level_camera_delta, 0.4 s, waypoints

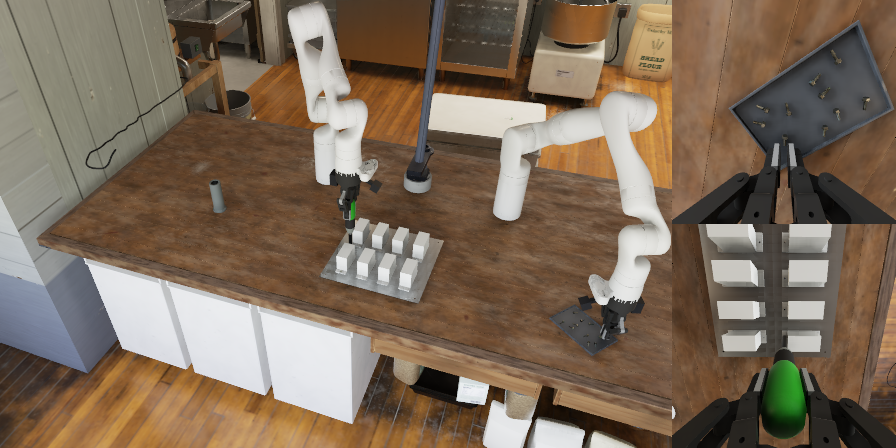R 11 997 1321, 0 100 0, -38 0 -93, 34. L 677 1154 976, 0 100 0, 6 0 100, 7. Camera 1190, -2 62 78, 100 3 0

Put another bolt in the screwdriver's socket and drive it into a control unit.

R499506501500500500490 L501511501500500500501
